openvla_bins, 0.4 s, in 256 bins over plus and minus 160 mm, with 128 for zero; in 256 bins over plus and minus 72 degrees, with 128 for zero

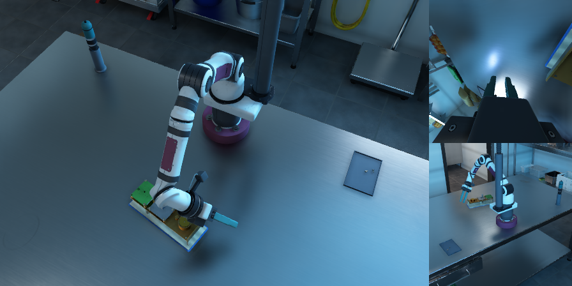R 42 223 1103, 67 41 61, -64 -10 76, 20. Camera 1128, 0 -58 -82

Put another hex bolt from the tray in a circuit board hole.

198 136 133 110 95 100 64
